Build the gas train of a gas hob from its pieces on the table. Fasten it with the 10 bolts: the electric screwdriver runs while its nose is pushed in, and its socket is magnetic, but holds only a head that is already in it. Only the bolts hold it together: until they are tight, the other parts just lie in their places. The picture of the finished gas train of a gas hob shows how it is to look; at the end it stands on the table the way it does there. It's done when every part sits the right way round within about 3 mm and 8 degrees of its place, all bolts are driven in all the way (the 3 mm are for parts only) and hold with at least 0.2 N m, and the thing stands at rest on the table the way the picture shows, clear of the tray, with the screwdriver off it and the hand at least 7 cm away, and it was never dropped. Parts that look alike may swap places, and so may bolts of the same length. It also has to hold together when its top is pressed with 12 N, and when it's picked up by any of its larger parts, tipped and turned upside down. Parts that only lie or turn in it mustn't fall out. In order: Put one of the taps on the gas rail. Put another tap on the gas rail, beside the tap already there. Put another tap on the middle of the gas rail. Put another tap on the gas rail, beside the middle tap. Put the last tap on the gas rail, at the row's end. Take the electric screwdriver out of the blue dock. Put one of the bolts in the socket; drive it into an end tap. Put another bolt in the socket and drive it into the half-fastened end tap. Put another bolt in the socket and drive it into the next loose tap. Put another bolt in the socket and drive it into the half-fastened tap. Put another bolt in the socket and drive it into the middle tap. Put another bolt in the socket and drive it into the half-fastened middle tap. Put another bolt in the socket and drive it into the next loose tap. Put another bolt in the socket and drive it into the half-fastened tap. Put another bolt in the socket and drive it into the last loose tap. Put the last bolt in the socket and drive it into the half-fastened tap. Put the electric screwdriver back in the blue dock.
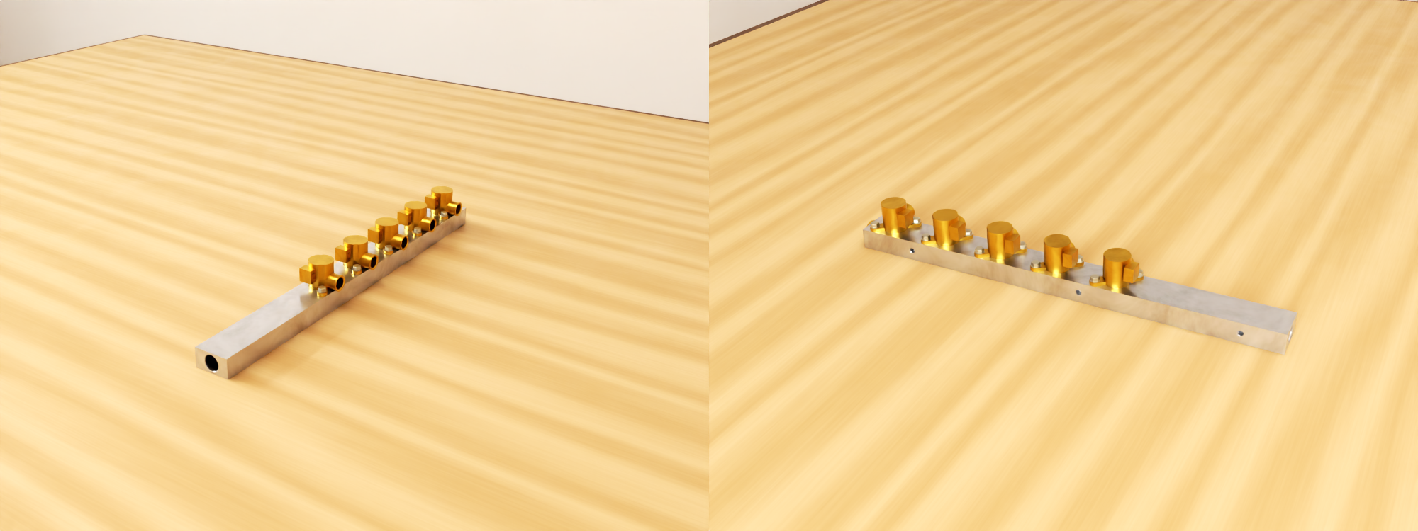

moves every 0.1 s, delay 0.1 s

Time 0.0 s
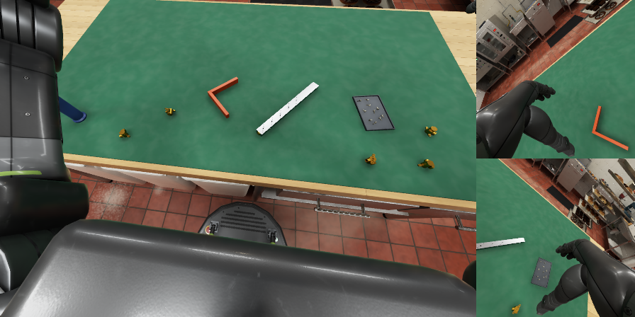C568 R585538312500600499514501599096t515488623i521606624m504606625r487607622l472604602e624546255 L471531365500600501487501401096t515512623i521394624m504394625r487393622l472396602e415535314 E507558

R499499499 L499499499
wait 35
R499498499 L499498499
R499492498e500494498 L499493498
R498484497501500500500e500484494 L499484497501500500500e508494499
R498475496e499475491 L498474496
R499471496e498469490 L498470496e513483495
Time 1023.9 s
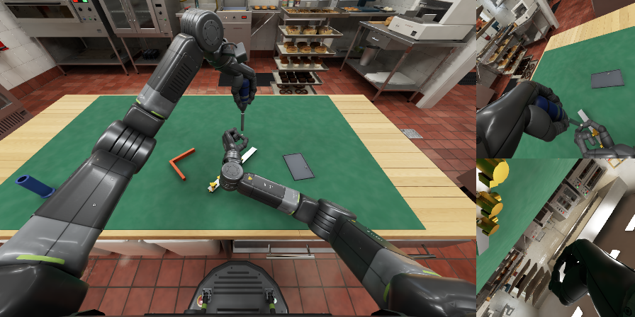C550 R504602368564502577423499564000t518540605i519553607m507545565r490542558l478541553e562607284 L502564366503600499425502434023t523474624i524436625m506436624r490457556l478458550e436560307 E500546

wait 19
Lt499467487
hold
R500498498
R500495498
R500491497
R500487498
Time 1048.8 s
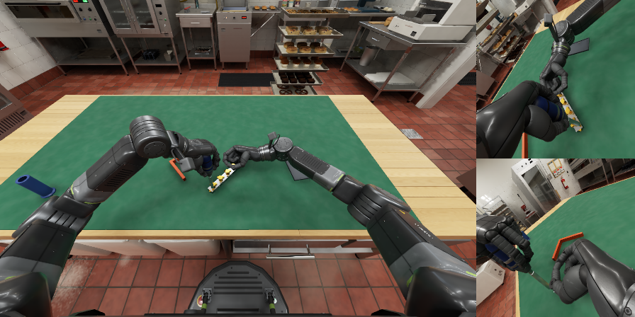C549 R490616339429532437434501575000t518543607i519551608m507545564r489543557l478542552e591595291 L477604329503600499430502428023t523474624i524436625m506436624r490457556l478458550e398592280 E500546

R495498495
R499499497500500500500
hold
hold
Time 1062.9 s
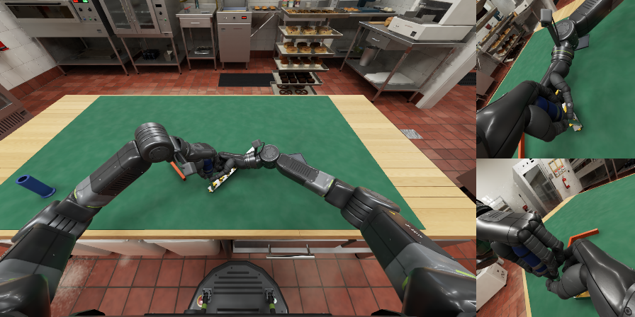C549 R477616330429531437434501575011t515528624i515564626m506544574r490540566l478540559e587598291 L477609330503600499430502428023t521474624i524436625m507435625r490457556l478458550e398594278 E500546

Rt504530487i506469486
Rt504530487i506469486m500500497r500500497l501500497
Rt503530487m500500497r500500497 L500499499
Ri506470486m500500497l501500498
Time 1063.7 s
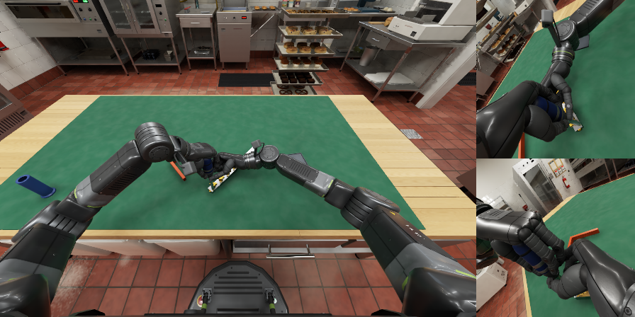C549 R477616330429531437434501575006t515532623i515561625m506544567r490540559l479540554e587598291 L477609330503600499430502428023t521474624i524436625m507435625r490457556l478458550e398594278 E500546

R501498500m500500497l500501498
Rm500500497r500501498l500501498
Rm500501498
Rr500501499l500501499
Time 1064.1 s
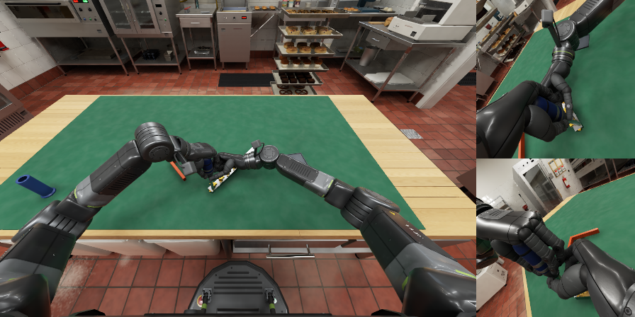C549 R477616330429531437434501575006t515532623i515561625m506545563r490542556l478542551e587598291 L477609330503600499430502428023t521474624i524436625m507435625r490457556l478458550e398594278 E500546

Rr500502499
hold
hold
hold
hold
hold
hold
Rt503528488
hold
hold
hold
hold
hold
hold
hold
hold
Ri506470485
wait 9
R502499501 L500503499
R502500501 L500507499
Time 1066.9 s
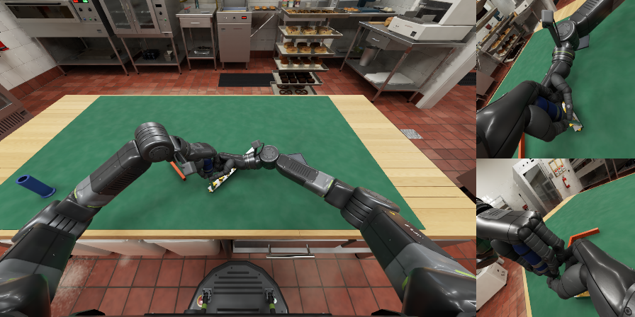C549 R477616330429531437434501575006t515532623i516561625m506545563r490543556l478542551e587598291 L477609330503600499430502428023t521474624i524436625m507435625r490457556l478458550e398594278 E500546

R501501501 L500510499
R501501501 L500512499
L500511499
R501498501 L500510499
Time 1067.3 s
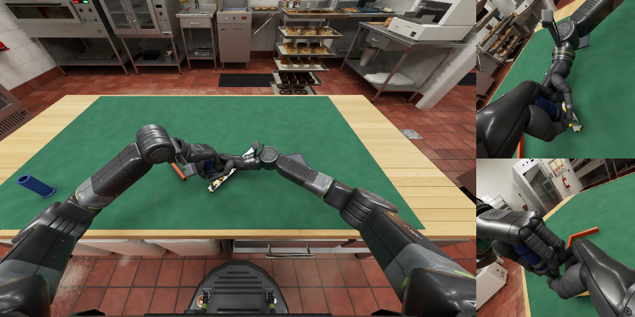C549 R477617330429532437434501575005t515533623i516561625m506545563r490543556l478542551e586599291 L477611331504600500430502428023t522474624i524437625m507436624r490457556l478458550e398595277 E500546

Lm499515494
R501499501
hold
L499510499
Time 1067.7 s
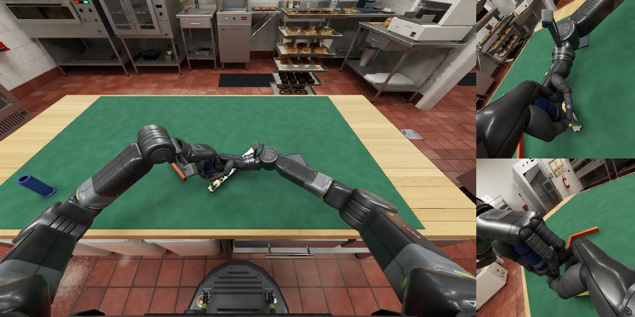C550 R473617326428531438435501576005t515533623i516561625m506545563r490543556l478542551e582599286 L473610327503600500430502429023t521474624i524437625m506436624r490457556l478458550e394595274 E500546

hold
hold
L499510498
R502499500 L499511498
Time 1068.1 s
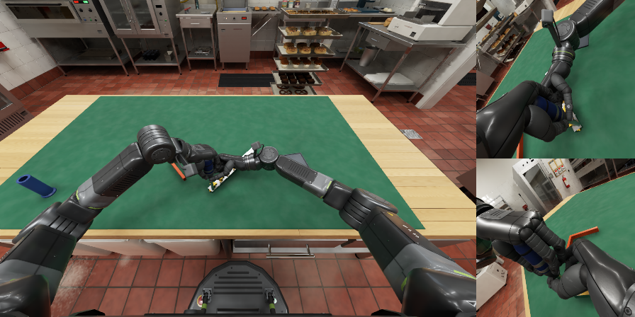C550 R473617326428531438434501576005t515533623i516561625m506545563r490543556l478542551e582599286 L473611327503600499430502429023t521474624i524437625m506436624r490457556l478458550e394595274 E500546

hold
hold
hold
hold
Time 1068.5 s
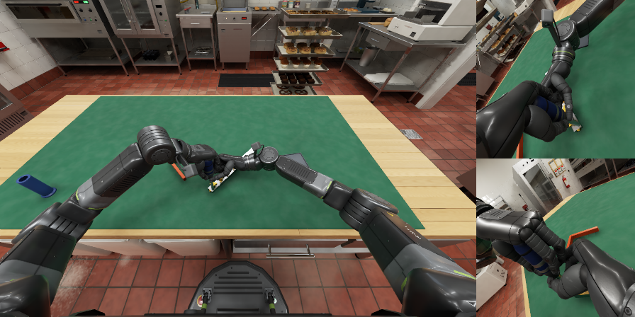C550 R473617326428531438435501576005t515533623i515561625m506545563r490543556l478542551e582599286 L473611326503600500430502429023t522474624i524436625m506436624r490457556l478458550e394595274 E500546

hold
R501499501 L499511499
hold
hold
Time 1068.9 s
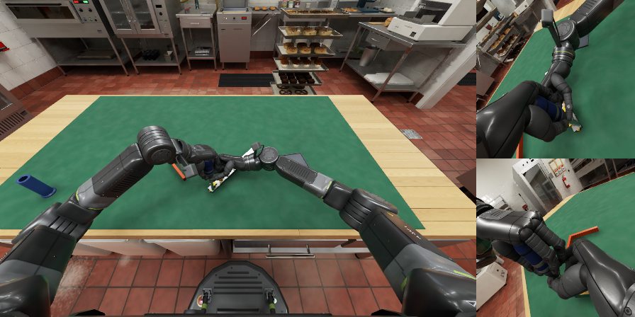C550 R473618326428531438434501576005t515533623i516561625m506545563r490543556l478542551e582599286 L473611326503600500430502429023t522474624i524437625m506436624r490457556l478458550e394595274 E500546

L499511499
L499512499
hold
R501499501
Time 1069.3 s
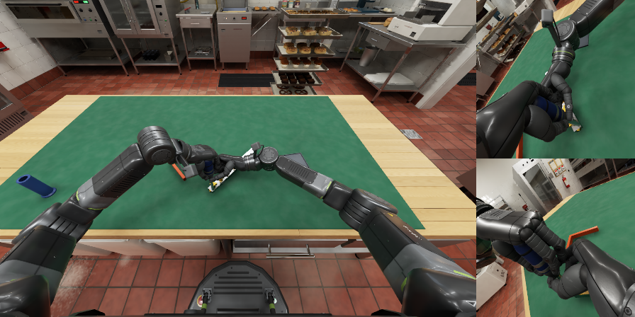C550 R473618326428531438435501576005t515533623i516561625m506545563r490543556l478542551e582599286 L473611326504600500430502429023t522474624i524437625m506436624r490457556l478458550e393595273 E500546

hold
Rt504527488
hold
hold
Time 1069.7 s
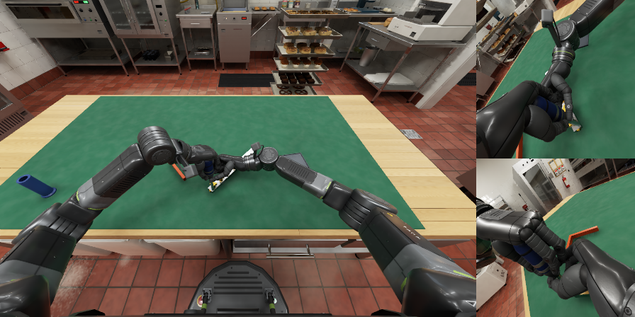C550 R473618326429531438434501575005t514533623i516561625m506545563r490543556l478542551e582599286 L473611327504600500430502429023t523474624i524436625m506436624r490457556l478458550e393595273 E500546

Rt506526489 L500511498
hold
hold
hold
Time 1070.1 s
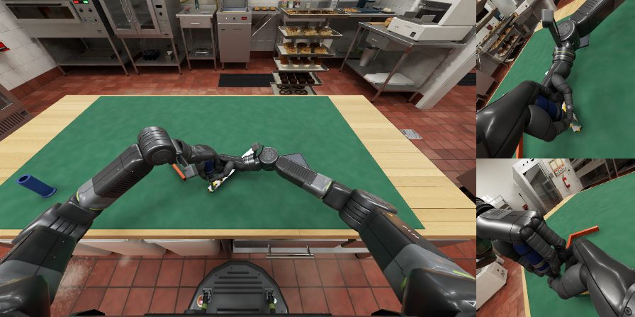C550 R473618325429531437434501575005t514533623i516561625m506545563r490543556l478542551e582599286 L473611327504600500430503429023t524474624i523436625m506437624r490457556l478458550e394595273 E500546

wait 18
Rt506526489
hold
hold
hold
hold
hold
hold
hold
R502497501 L499507498
R502496501 L499499497
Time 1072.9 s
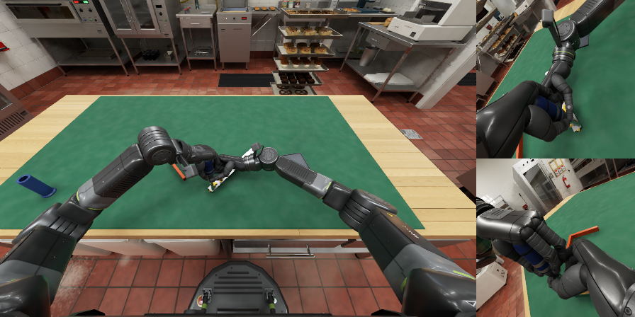C550 R473618325429531438434501575005t515533623i516561625m506545563r490543556l478542551e582599286 L473611327503600500430502429023t524474624i523436625m506436624r490457556l478458550e394595274 E500546

L500495498
R502497501 L500497498
Rt505527489
Li498515494
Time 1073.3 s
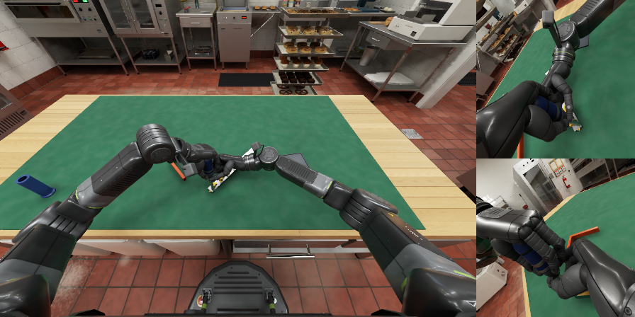C549 R477617329429531437434501575004t516533623i516560625m506545563r490543556l478542551e586599291 L477610330503600499430502428023t523474624i524436625m506436625r490457556l478458550e398595277 E500546

Rt503514495i503484494 Lm500516493
Rt500500499i500499500 L500499498
Rt500499500i500501500
Rt500499500i499501500
Rt501499500i500501500 Lt498467487
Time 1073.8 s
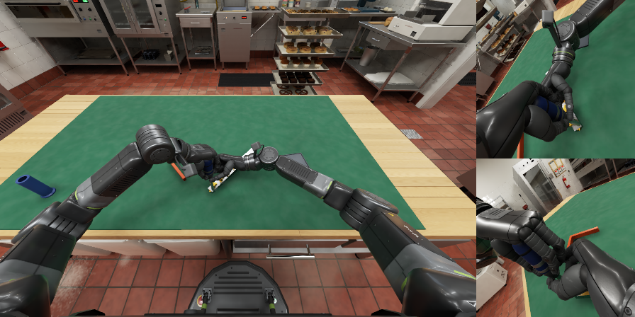C549 R477617329429531437434501575008t515531623i516562625m506545563r490543556l478542551e586599291 L477610330503600499430502428023t523474624i524436625m506436625r490457556l478458550e398595277 E500546

Rt501499500i500502500
Rt500491500i500509499m500498503r500499504l501498502
Rt500489501i500511500m500499503l501498503
Rt500491501i500508500m500498507r500498507l500498505
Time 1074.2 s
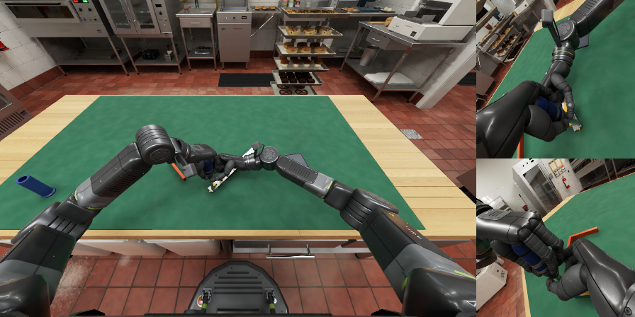C549 R477617330429531437434501575016t515525623i516568625m506544564r490542558l478541552e587599291 L477610330503600500430502428023t523474624i524436625m506436625r490457556l478458550e397595277 E500546

Rt500497501m500499507
R500501499500501499500m500500506r499501503l500500502
R500504499501503497500m500501504r500500502l501500502
R503507500502506493500r500500502
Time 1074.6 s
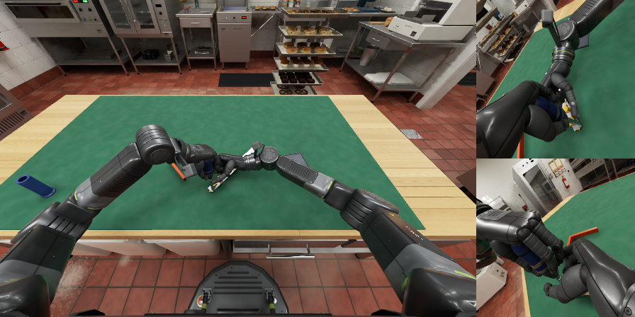C549 R477618330429532438434501576024t515519624i516574625m506543572r490541563l478539556e587599291 L477610330503600500430502428023t523474624i524436625m506436625r490457556l478458550e397595277 E500546

R508510503504509489500m500500502l500500502 Lt499467487
R513511508505512487500i499499500l500500502
R517510512505512487500r500499501
R520507515505512486500
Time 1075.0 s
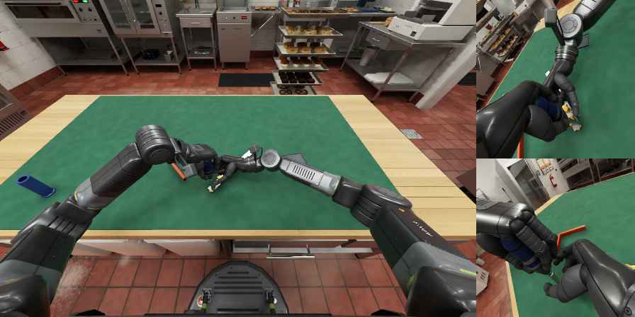C549 R480623333427546450446506584024t515520625i515574625m506543574r490541565l479539559e595590293 L477610330503600500430502428023t523474624i524436625m506436625r490457556l478458550e397595277 E500546

R521506516505513486500e515456515
R521506515505512487500
R520507514504511488500
R516509512503509490500e503489502
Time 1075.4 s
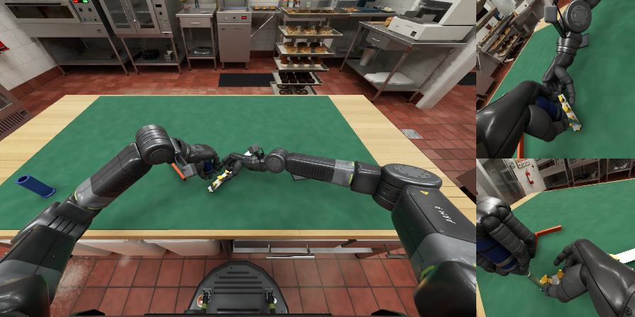C549 R487626339429560464461508592024t515520625i515573625m506543574r490540566l479539559e599578297 L477610330503600500430502428023t523474624i524436625m506436625r490457556l478458550e397595277 E500546

R511511509502507492500 Lt499467487
R506513505502504495500
R502514501501502498500
R501511500
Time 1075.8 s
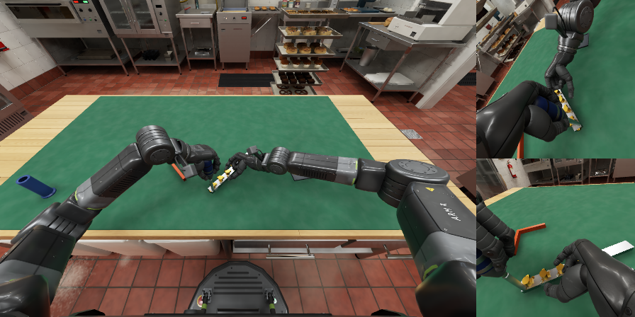C549 R493632344433570473471508595024t515520625i515573625m506543574r490540566l479539559e599578297 L477611330503600500430502428023t523474624i524436625m506436625r490457556l478458550e397595277 E500546

R501508500
R502507500
R503507499i499502501 Lt500467487
Ri499503501
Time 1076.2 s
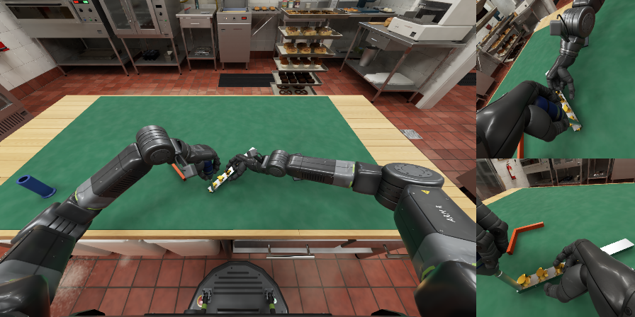C550 R489632341432569475472507596022t515520625i516571625m506543574r490540566l479539559e595577293 L473609327503600500430502429023t523474624i524436625m506436625r490457556l478458550e393593274 E500546

Ri498504501
R502507498i498505501
Ri497506501
hold
Ri496507501
hold
Ri496508500
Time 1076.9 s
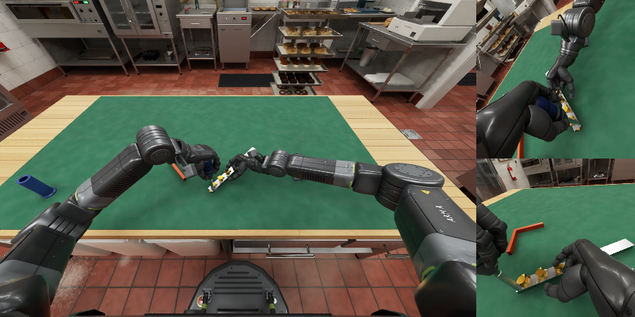C549 R496635347432569476472506596022t515520625i516571625m506543574r490540566l479539559e602580297 L480612332503600500429502429023t524474624i524436625m506436625r490457556l478458550e400596280 E500546

Ri496509500
hold
Ri496509501
Ri496510501
Li497515495
Ri495510501
Ri495511500 Lm499516493
L500498500
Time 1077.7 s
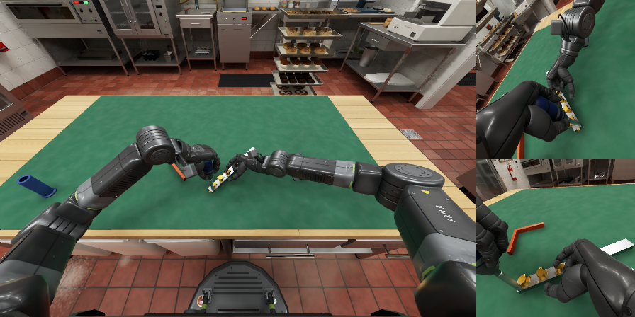C549 R496635347432569476472506596023t515520625i515571625m506543574r490540566l479539559e602580297 L480612332503600500429502429023t524473624i523436625m505436624r490457556l478458550e400596280 E500546

L500497500
Ri496512501 L500496501
hold
Ri495512501 L501495500
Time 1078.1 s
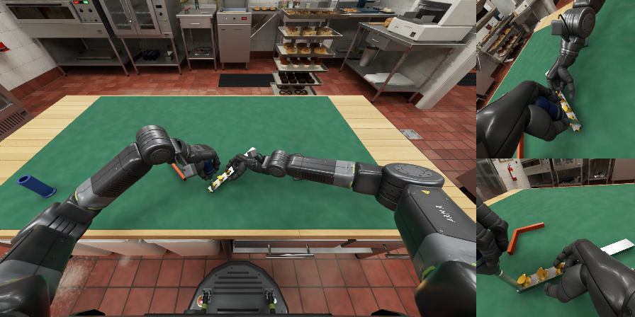C550 R489633340432569475471506596023t515520625i515571625m506543574r490540566l479539559e595578292 L473610326503600500430502429022t525473624i523435625m504437624r490457556l478458550e393595274 E500546

Ri495513500 L500496500
L500497500t497468487
L500497501
Ri496513500 L500496501
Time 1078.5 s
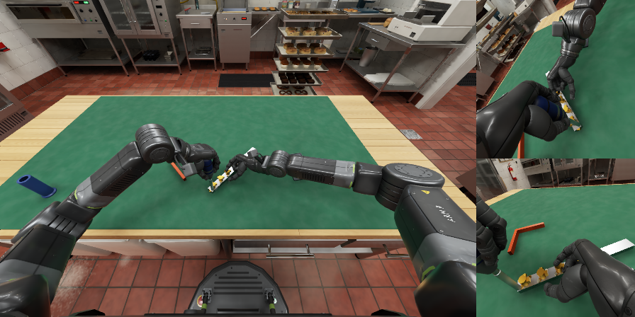C550 R489633340432569475471506596023t515520625i515572625m506543574r490540566l479539559e595578292 L473609326503600499430502429022t525473624i523436625m504437624r490457556l478458550e393594274 E500546

L500495501
L500494501
R503507500i496514501 L500491500t496468487
R502505500 L501484500
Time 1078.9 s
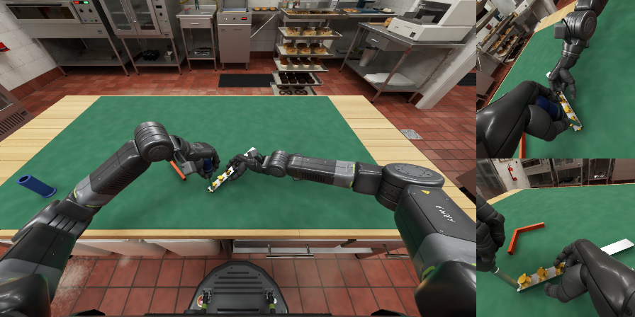C550 R489633340432569475471506596023t515520625i515572625m506543574r490540566l479539559e595578292 L473607326503600499430502429022t525473624i523436625m504437624r490457556l478458550e393593275 E500546

R502500500 L501477500m501515493
R502493500 L501470501
R502485502i496512500 L500466501t496468487
R500481500i499502500e503487504 L500463501
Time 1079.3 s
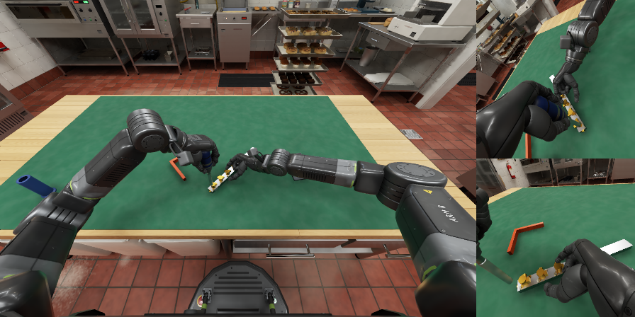C549 R493631345433570474471508595030t515520625i512585626m506543574r490540566l479539559e600577297 L477597331503600499430502428022t525473624i523436625m505437624r490457556l478458550e399589284 E500546

R500483498i502491500 L500464499
R500490497i503488500 L500467498t495468487
Ri502490499 L501474498
Ri501495499 L500482499
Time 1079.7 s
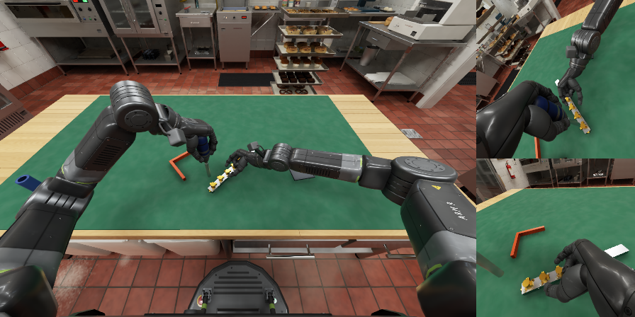C549 R493626344433570474471508595025t515520625i515576626m506543574r490540566l479539559e601574297 L477585330503600499430502428022t524473624i523436625m505437624r490457556l478458550e400584288 E500546

L500488499
hold
Li499515495
hold
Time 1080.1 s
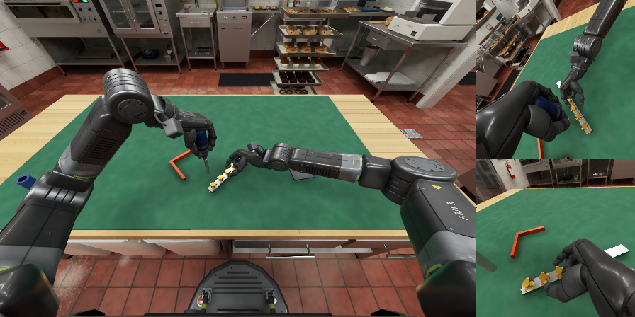C549 R493627344433570474471508595023t515520625i515573625m506543574r490540566l479539559e601574297 L477581330503600499430502428022t524473624i523436625m505437624r490457556l478458550e401581290 E500546

hold
hold
hold
hold
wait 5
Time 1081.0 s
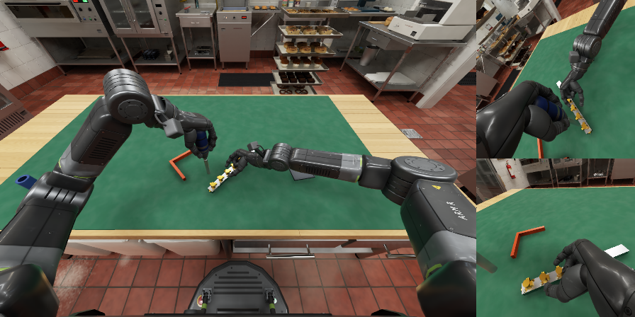C549 R493627344433570474471508595023t515520625i515573625m506543574r490540566l479539559e601574297 L477582330503600499430502428022t524473624i524436625m505436624r490457556l478458550e401581290 E500546

hold
hold
hold
hold
hold
hold
hold
hold
hold
Lm500516492
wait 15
Li497515495
hold
hold
hold
hold
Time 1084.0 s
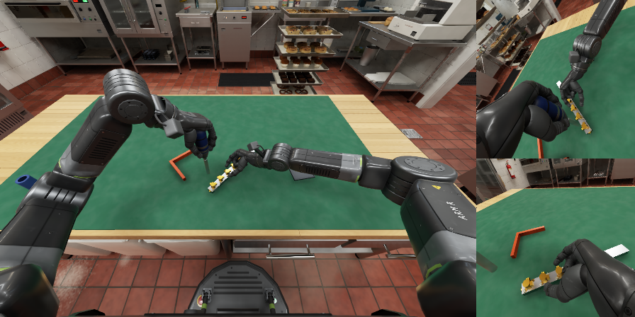C549 R493627344433570474471508595023t515520625i515573625m506543574r490540566l479539559e601574297 L477582330503600499430502428022t524473624i523436625m505437624r490457556l478458550e401581290 E500546

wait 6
Lt495467487
hold
hold
hold
hold
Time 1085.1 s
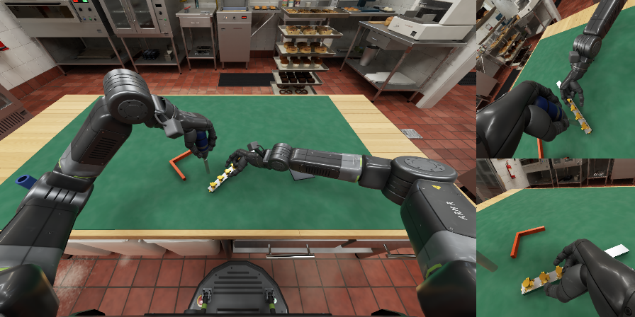C549 R493627344433570474471508595023t515520625i515573625m506543574r490540566l479539559e601574297 L477582330503600499430502428023t523473624i523436625m505436624r490457556l478458550e401581290 E500546

hold
hold
hold
hold
hold
hold
hold
Lt497467487
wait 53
L499499498
L498502498
L495507497
L490512496
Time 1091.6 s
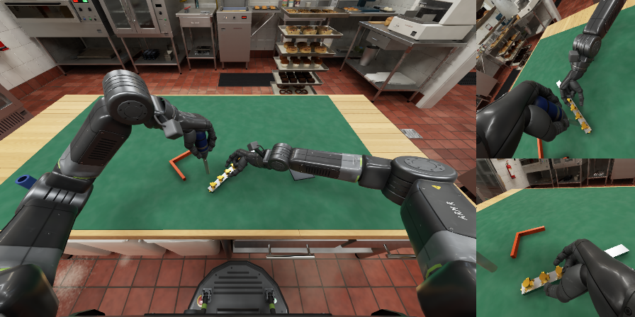C550 R489625340433570474472508596023t515520625i515573625m506543574r490540566l479539559e597572293 L472581326503600499430502429023t523473624i523436625m505436624r490457556l478458550e396580285 E500546

L485518495
L481522494500500499500
L481524494
L483525495
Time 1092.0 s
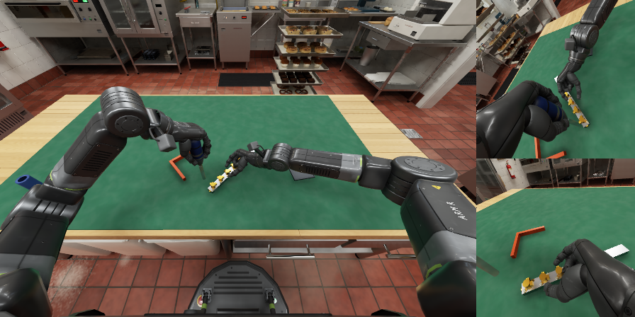C550 R489625340433570474472508596023t515520625i515573625m506543574r490540566l479539559e597572293 L466589324504600499430502429023t523473624i523436625m505436624r490457556l478458550e389584276 E500546

L489524496
R501499499 L493523497
L496522498
L498523498
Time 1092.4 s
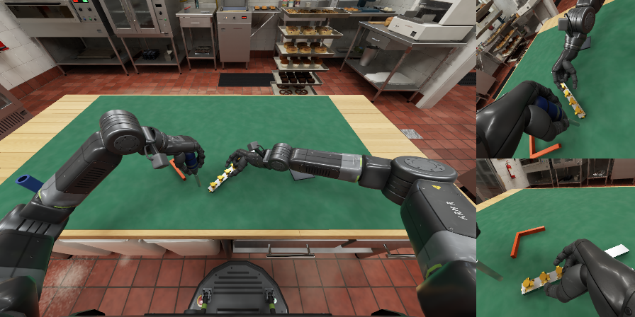C549 R493627344433570474471508595023t515520625i515573625m506543574r490540566l479539559e601574297 L466601327504600499430502428023t523473624i523436625m505436624r490457556l478458550e389590271 E500546

L500522498
L501519498
L501514499
L501509499t498467487
